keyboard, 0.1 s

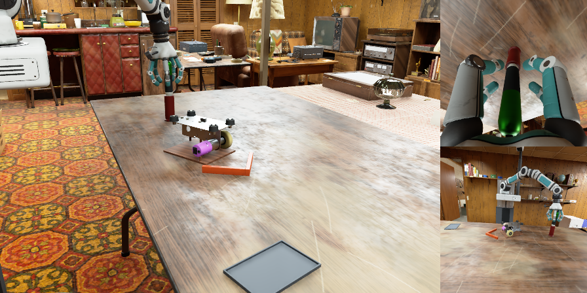R -207 276 1491, 8 100 6, -23 -4 97, 64, tips 0 -40 146, 38 -12 147, 23 32 146, -23 33 147, -38 -12 147. Base. Camera 437, 0 35 94, 100 0 0

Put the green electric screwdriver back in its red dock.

> d1 r3 w1 k1 j1 z10 thumb 0 -3 0 index 2 -1 0 middle 2 2 0 ring -2 2 0 little -3 -1 0
